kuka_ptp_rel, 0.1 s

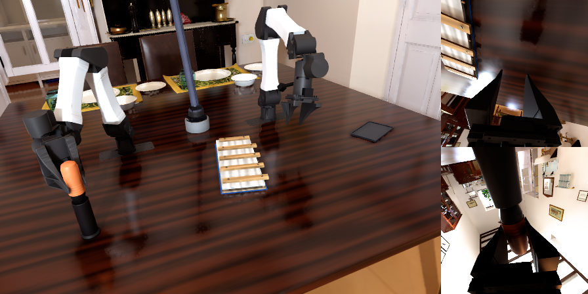R joints -37 12 135 -57 32 0, 487 -437 147, 93 37 0, -37 93 -1, 37. L joints 5 -2 111 56 79 -3, 337 244 101, 24 -22 -95, 19 97 -17, 45. Camera 1188 -324 542, -84 29 -46, 36 93 -7

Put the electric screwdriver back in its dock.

R: GRIP(26.9)
L: PTP_REL {A1 -1.34, A2 -0.77, A3 -0.58, A4 1.09, A5 2.50, A6 0.77}
